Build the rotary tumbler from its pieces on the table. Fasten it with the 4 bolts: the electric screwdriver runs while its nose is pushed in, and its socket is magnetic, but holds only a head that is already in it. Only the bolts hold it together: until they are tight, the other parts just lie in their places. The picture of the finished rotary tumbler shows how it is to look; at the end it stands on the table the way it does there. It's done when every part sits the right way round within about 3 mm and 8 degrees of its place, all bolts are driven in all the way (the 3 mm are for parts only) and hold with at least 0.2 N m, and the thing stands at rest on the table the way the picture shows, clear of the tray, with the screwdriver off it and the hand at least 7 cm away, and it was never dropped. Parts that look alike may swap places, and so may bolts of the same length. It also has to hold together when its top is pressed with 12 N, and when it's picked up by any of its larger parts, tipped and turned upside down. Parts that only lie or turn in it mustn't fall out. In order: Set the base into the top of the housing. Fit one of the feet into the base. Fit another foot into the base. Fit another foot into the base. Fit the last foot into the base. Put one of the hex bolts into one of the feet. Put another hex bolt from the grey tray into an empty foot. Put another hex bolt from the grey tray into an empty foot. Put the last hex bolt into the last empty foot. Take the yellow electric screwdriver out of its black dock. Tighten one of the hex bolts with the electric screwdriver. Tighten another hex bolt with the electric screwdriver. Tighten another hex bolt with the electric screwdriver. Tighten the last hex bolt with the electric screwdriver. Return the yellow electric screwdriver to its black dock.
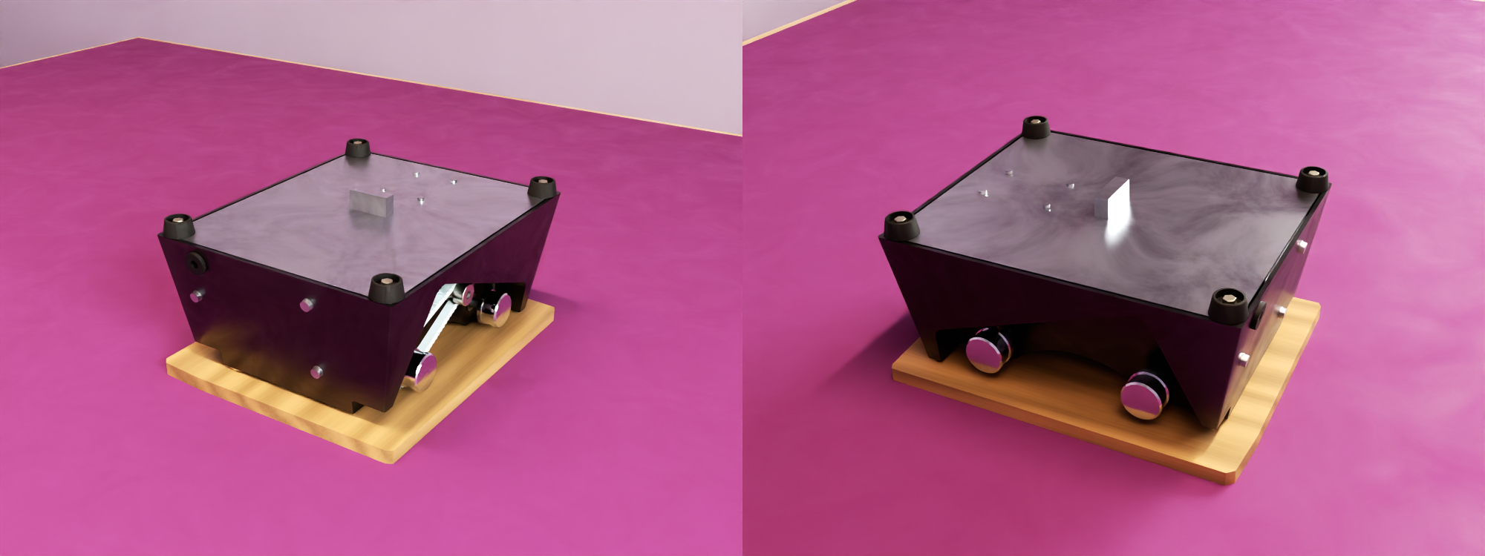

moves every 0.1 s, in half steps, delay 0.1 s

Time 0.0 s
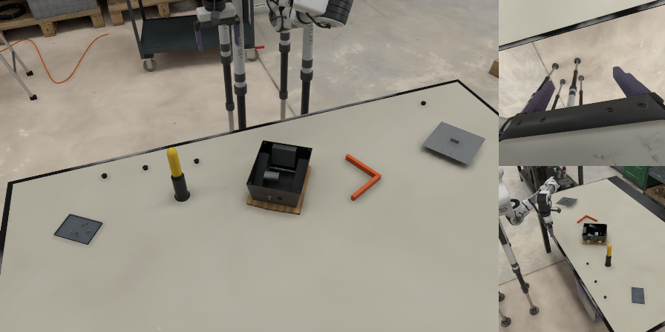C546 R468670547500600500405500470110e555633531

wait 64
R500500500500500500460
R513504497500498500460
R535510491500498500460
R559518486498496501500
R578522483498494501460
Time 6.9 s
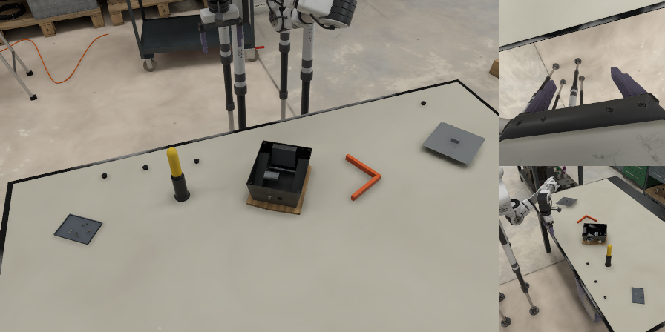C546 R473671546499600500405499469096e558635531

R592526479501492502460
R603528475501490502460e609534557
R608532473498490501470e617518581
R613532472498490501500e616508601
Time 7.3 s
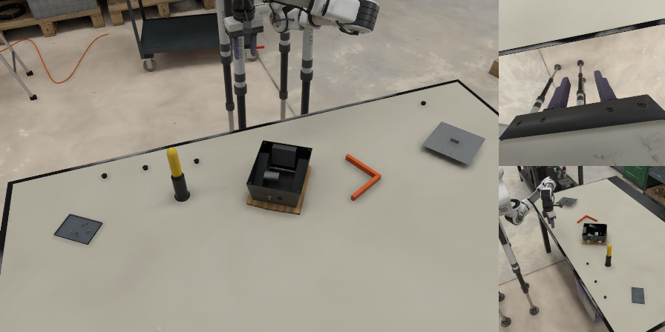C546 R492677541498600500407498463038e577643538

R613532472500490500500e603520602
R611530473500490500500e588516609
R610530474500492500500e577520608
R610528474498490501500e565512613
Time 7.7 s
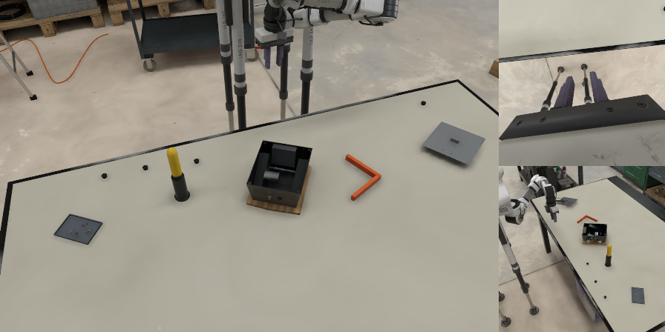C546 R515683536497600499410497457030e598647559

R607530474498490501500e555524601
R607530474498490501500e541514600
R606532473500492500500e532512593
R608532473499490498500
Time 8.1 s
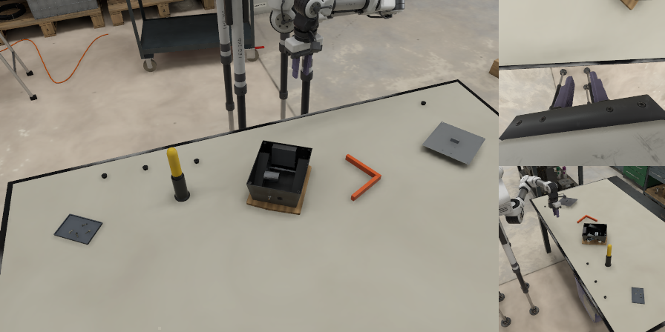C546 R537690531495600498413495451030e610651581

R610532472497490500500
R612530470498490501500
R610530472498490501500
R608530476500490500500e507508554
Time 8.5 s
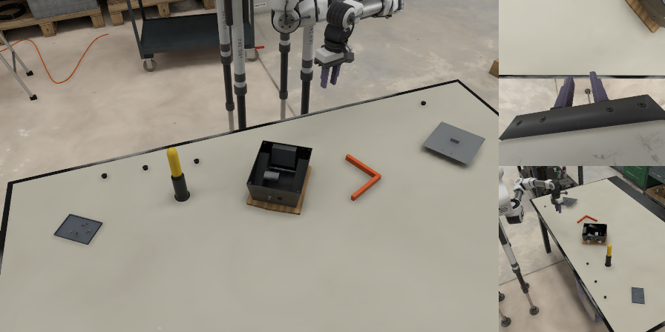C546 R559696525494600497416494446030e615658596

R608532476500490500500e502490551
R610532474497490500500
R608534473497492500500
R608534473498492501500
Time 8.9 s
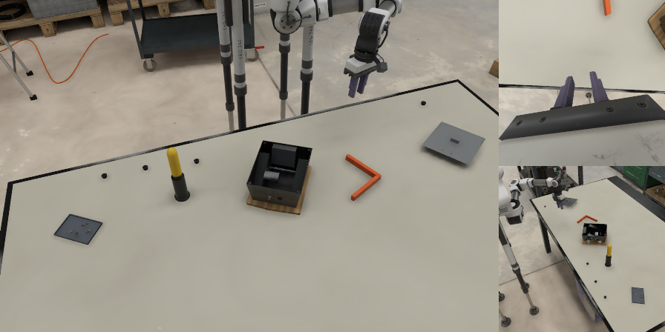C546 R581703520494600496420493440030e615659606

R606534473498490501500
R607532471497490500500
R609530470497490500500
R612528470498490501500
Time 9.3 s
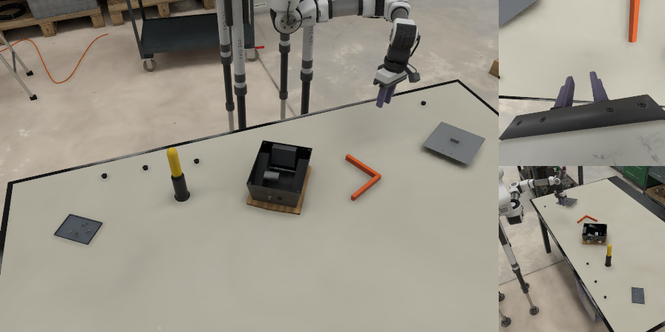C546 R604709515493600494424491436030e616665608

R612528470498490501500
R612528470499490498500
R609530470499490498500
R610532469497490500500
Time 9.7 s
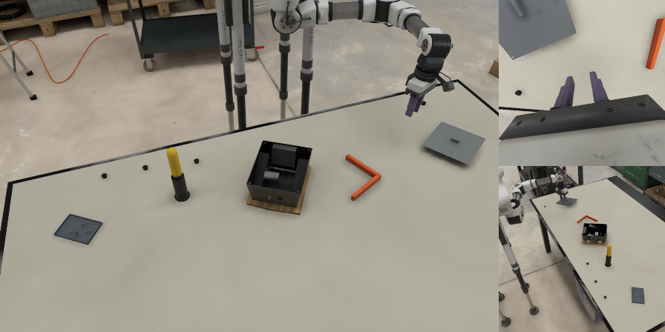C546 R627715510493600494429490430030e616668603

R610534469498492501500
R607536469498492501500
R600540469497490500500
R596548471497490500500
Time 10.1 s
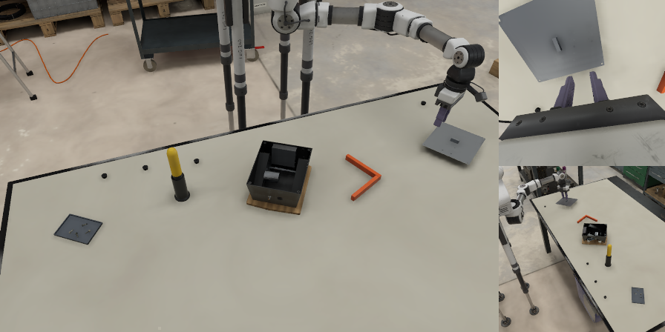C546 R649722505492599492433488426030e615671592

R573550477
R542546485499496498500
R518532490
R505514493
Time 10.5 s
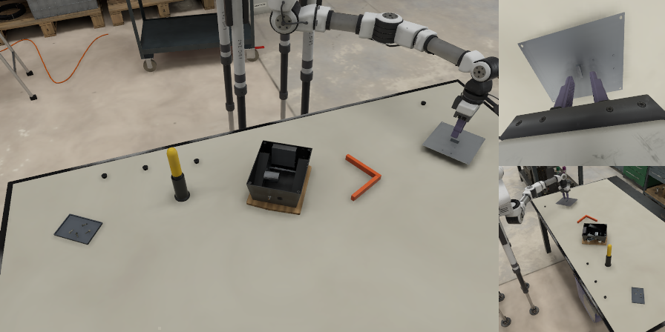C546 R662731502492599491436488424030e612675579

hold
hold
hold
hold
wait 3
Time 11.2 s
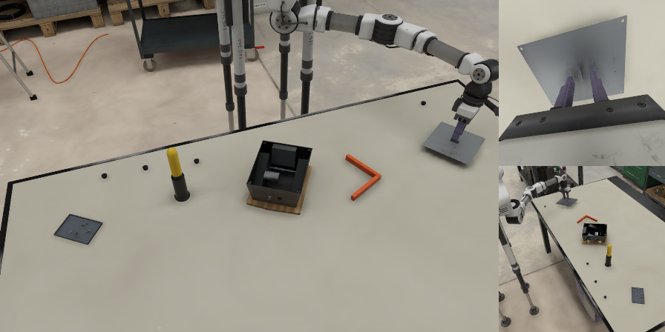C546 R663732501492599490437488423030e612676578

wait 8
R500504500
R500514500
R500524500
R500526500
R500522500
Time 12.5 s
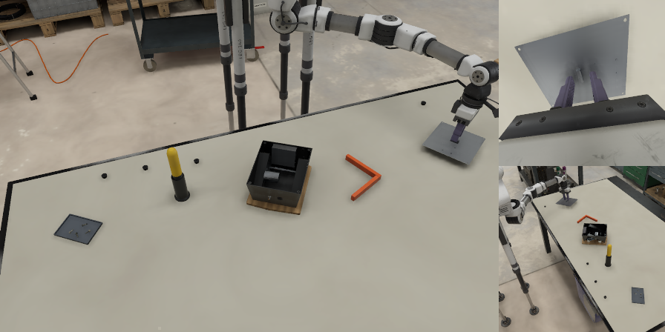C546 R663735501492599490437488423030e612677578

R501514502
hold
hold
R500500500500500500470
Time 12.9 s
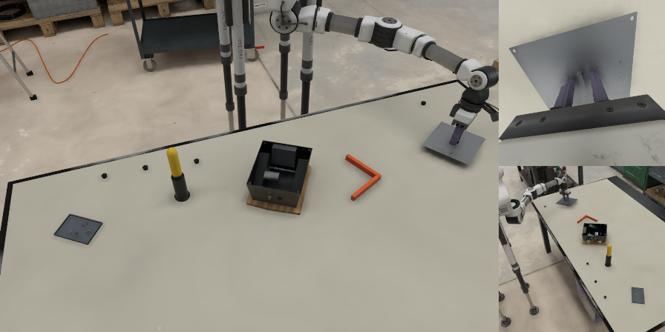C546 R663738501492599490437488424030e612678578

hold
hold
hold
hold
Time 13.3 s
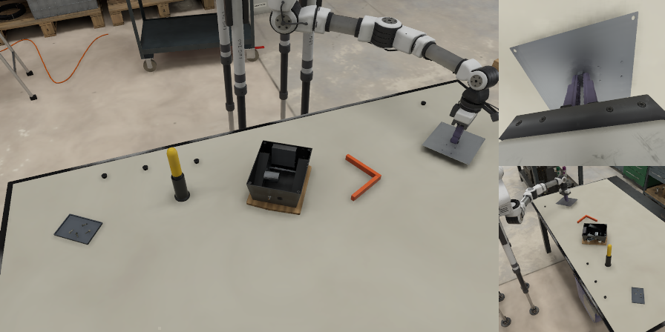C546 R663738501492599490437488423008e612678578

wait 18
R500492500
R500478500e499476496
R502460499e499458496
R500442500e499444498
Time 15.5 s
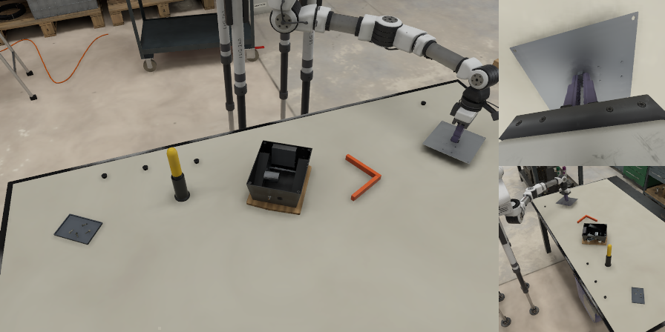C546 R663736501492599491437488424008e612677578

R500438500e500440500
R500432500e500432500
R500432500e499432498
R498436501e499438498
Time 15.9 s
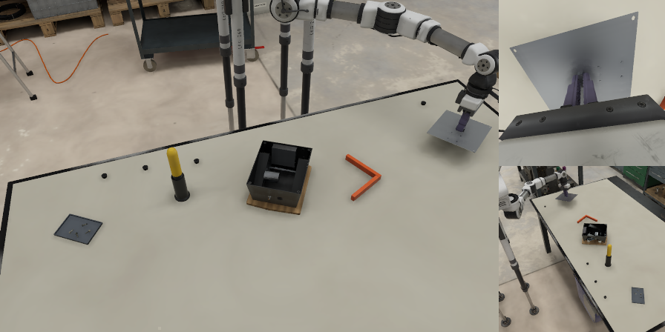C546 R663723501492599491437488424008e612665578

R500444500e499446498
R500458500
R500474500e499474498
hold
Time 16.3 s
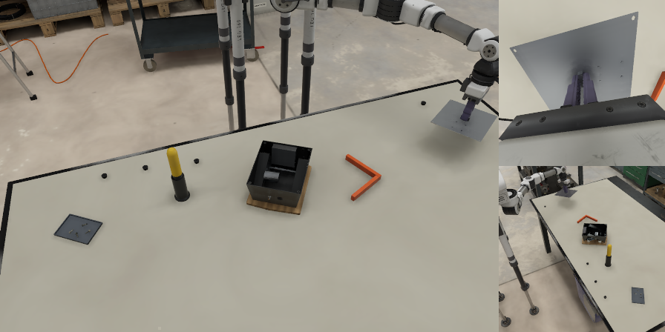C546 R663713501492599490437488424008e612654578

hold
hold
hold
hold
hold
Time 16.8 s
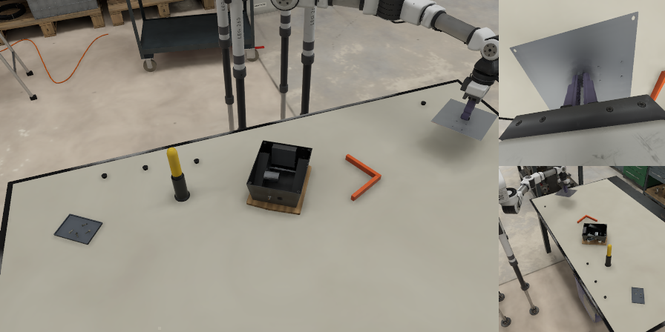C546 R663712501492599491437488424008e612653578

R493496498
R476496497500498500500
R454496489502496499500
R430494483502494499500
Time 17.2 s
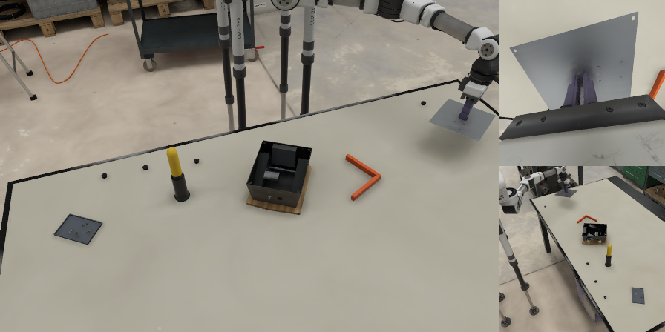C546 R660712500493599491438488423008e612652579

R413494475502492499500
R402494471502492499500
R395494469503492500500
R392492469501492502500
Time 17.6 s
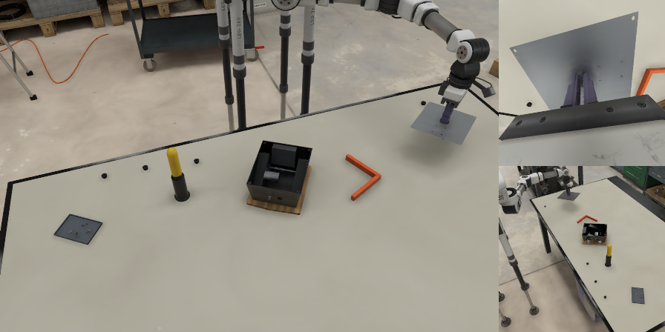C546 R642712495495600492442490419008e614651585

R392492469500492500500
R392492469502492499500
R393492470503492500500
R395492469503492500500
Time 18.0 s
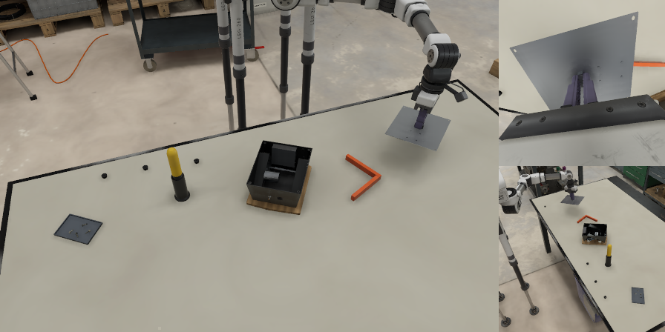C546 R620710489496600493447491416008e613649584

R397492469502492499500
R395492469502492499500
R393492470502492499500
R395492469502492499500
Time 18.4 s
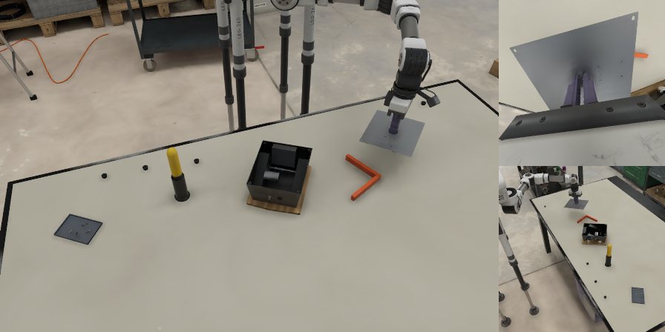C546 R599709482497600494452493413008e611647577

R395492466502492499500
R395492466503490500500
R393492468503492500500
R395492469502492499500
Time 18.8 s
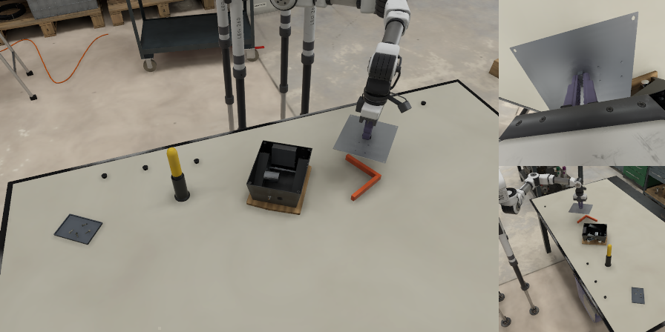C546 R577708476498600496458495409008e606645566

R395492469500492500500
R392494469500492500500
R392494469503492500500
R395494469503492500500e445504436
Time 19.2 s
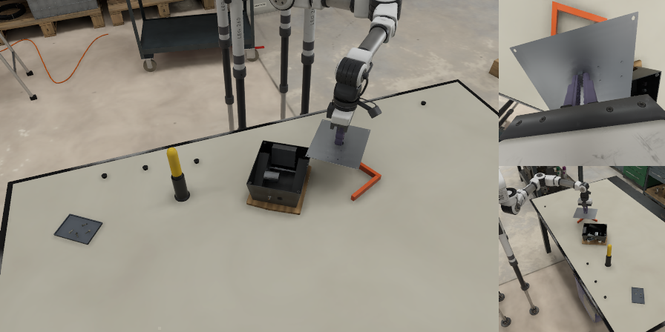C546 R555707469499600497463496407008e598644553

R397494469502492499500
R397494472502490499500
R396494473502492499500
R394504475500492500500
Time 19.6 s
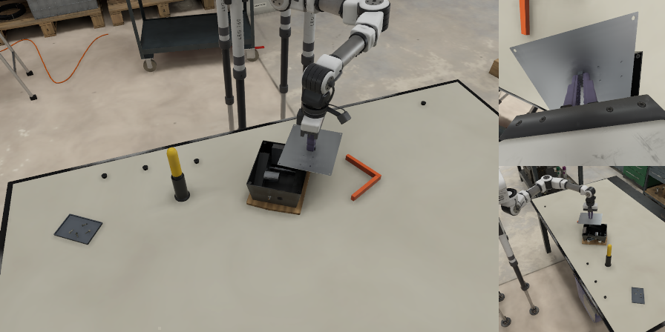C546 R534706463500600499469499405008e586644540

R405518476500492500500
R433534483
R462540490
R486536496500500500500
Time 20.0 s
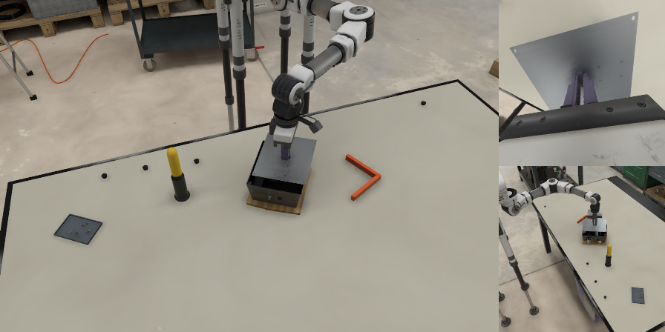C546 R517711459500600499473499404008e574646530

R497524497
R502512499
hold
hold
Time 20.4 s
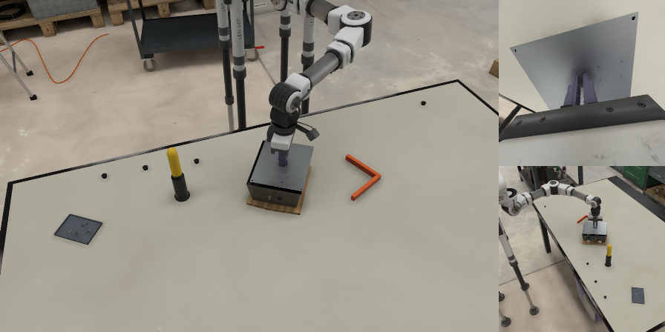C546 R516716458500600499473499404008e572649529

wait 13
R498498501
R494502502
R487508503501498502500
R488510505
R494508502
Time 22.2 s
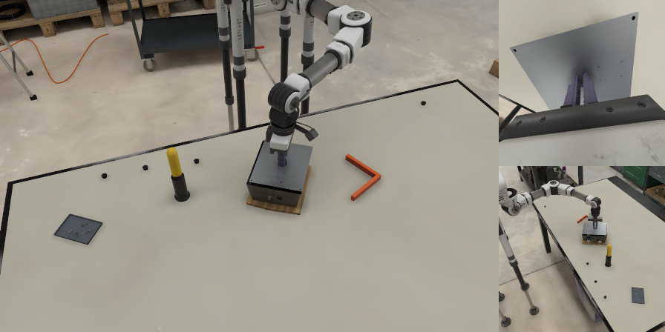C546 R515717459500600500474500404008e572649529

R500506500
R500504500
R500504500
R500502500
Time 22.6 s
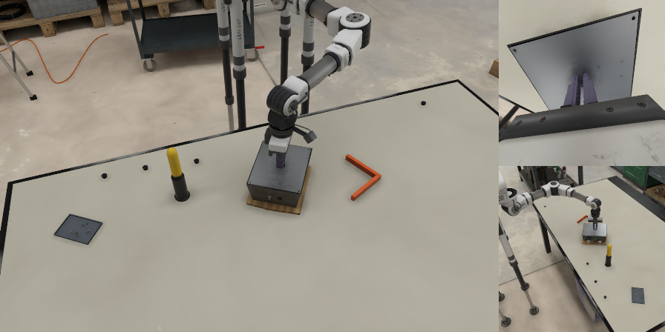C546 R515718459500600500474500403008e571650529

R500502500
R500502500500500500500
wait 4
Re500492500
hold
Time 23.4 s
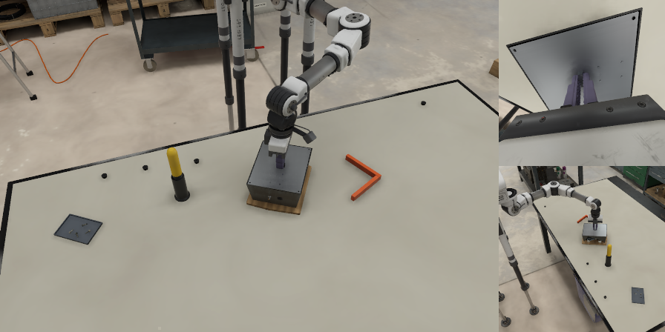C546 R515719459500600500474500403008e571650529

hold
hold
hold
hold
hold
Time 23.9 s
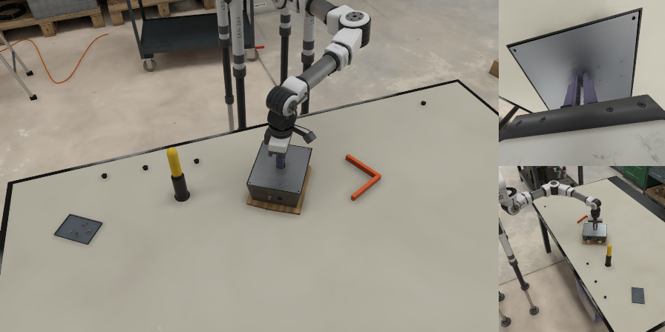C546 R515719459500600500474500403008e571649529

hold
R500500500
R500500500500500500522
R500498500
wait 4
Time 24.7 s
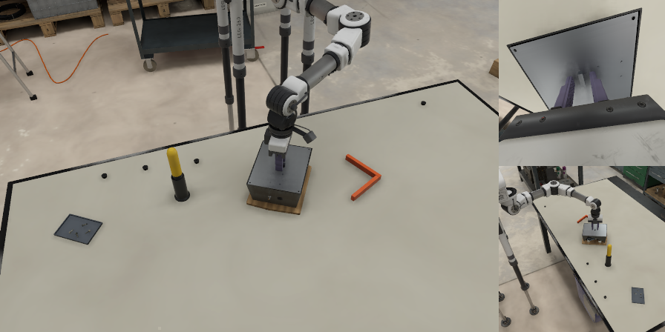C546 R515719459500600500474500403030e571649529

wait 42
R500498500
R500484500
R505468503
R531460521499494498500
R559464539500488497500
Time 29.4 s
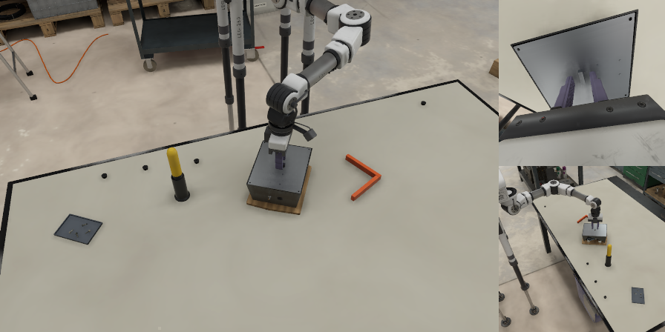C546 R515716459500600500474500403030e572648529

R581480554499484496500
R586498561500484494500
R590512565500484494500
R593516565502482496500
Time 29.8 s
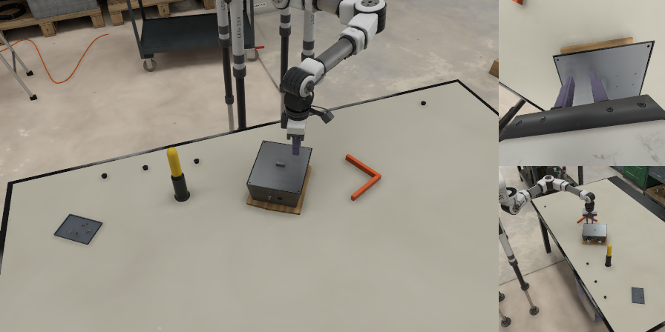C546 R529711469503600499483499401030e585643539

R594516567502482496500
R594512567500482494500
R593512565500482494500
R596512563500482494500
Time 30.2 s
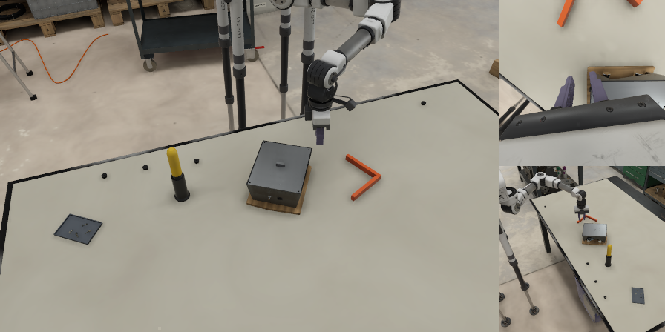C546 R548714482506600500496500400030e598642554

R594514564502484496500
R594514567502484496500
R594514567500482494500
R593514565500482494500
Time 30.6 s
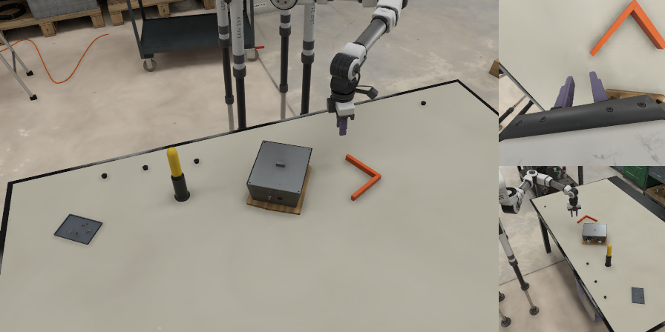C546 R567717496509600501508500400030e608640571

R591514567502482496500
R590514568502484496500
R590514565502484493500
R589514561502482493500
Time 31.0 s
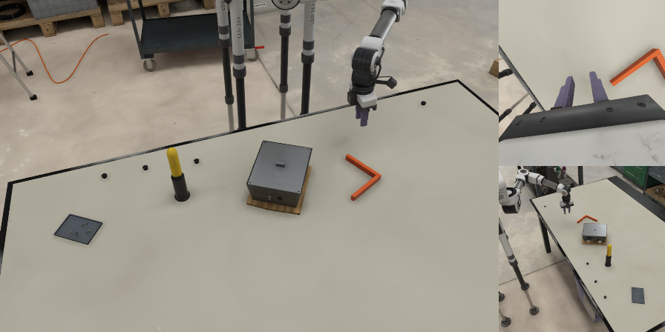C546 R586720509512599502520500402030e614639588

R590516562502482496500
R590516565502482496500
R590516565502482496500
R592514561503482495500
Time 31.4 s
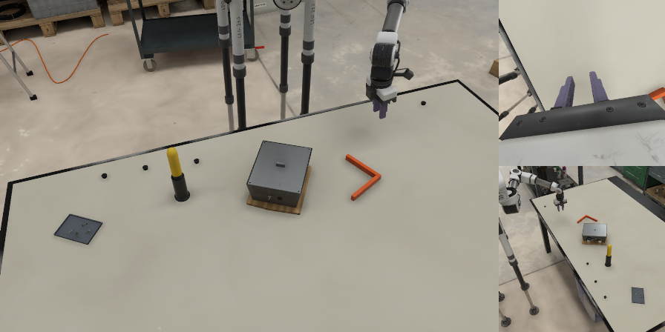C546 R604723522515599505532500405030e616638603

R595514561503484495500
R594514564503484495500
R593514565502482496500
R592512564502482496500
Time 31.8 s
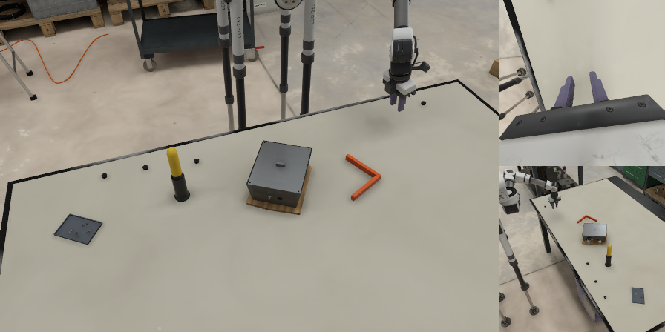C546 R623726535518598509543500410030e615637615

R590514565503482495500
R590516565503484495500
R586526561502484496500e498522531
R578536554502486496500
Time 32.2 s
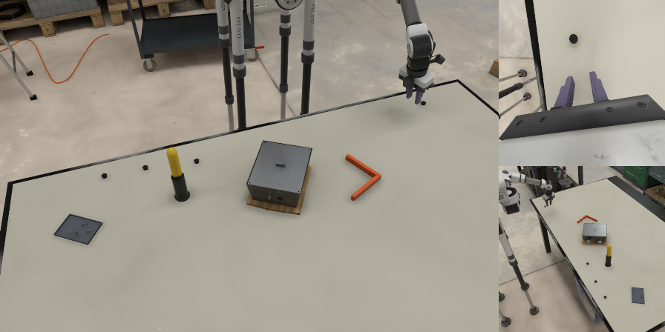C546 R641729549519597513554501416030e614638623

R554542535502490496500
R530540519
R511524507
hold
